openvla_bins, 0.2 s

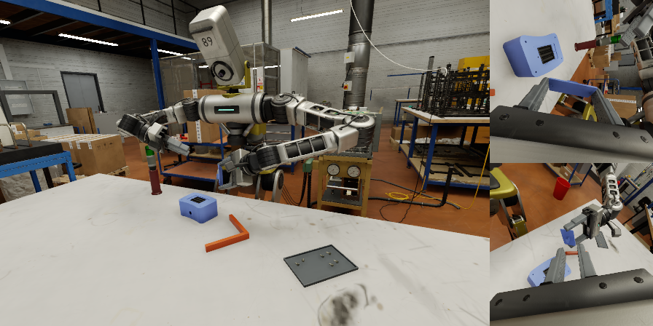R -207 -44 791, 91 42 2, 21 -42 -88, 22. L -79 44 791, -70 28 66, -7 -94 33, 73. Base. Camera 406, -5 -96 -28

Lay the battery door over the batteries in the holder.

127 127 128 129 130 124 50 107 106 130 122 119 173 147 128 128 128
